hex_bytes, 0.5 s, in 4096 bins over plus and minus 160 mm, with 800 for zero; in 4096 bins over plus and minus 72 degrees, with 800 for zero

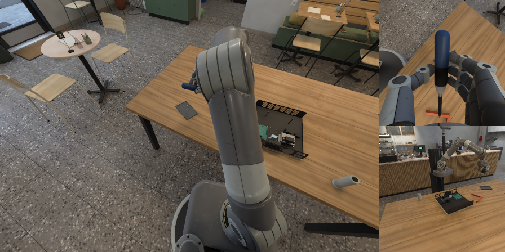R 42 530 613, -53 85 0, -12 -8 99, 26, tips 0 -26 176, 30 21 177, 0 23 177, -30 23 178. Base. Head 12 56. Camera 788, 0 83 56, 100 0 0

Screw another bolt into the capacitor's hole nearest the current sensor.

26E7966E87D48F6950EDF800800800800800800800800800800800800800800800800800
